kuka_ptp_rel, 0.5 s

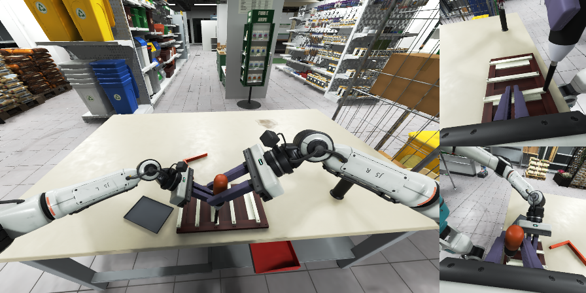R joints 59 50 -59 120 -78 56 -32, 387 -4 194, 0 82 -58, 100 0 0, 36. L joints 62 37 -81 91 -74 46 -54, 470 -11 39, 0 -76 -65, -100 0 0, 8. Torso joints 309. Base. Head -4 38. Camera 155 -6 531, 79 -5 -61, -7 -100 0

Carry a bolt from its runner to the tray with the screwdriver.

R: PTP_REL {A1 4.24, A2 -3.75, A3 -2.30, A4 -0.59, A5 -3.84, A6 3.41, A7 6.40}
R: GRIP(0.3)
L: GRIP(9.1)
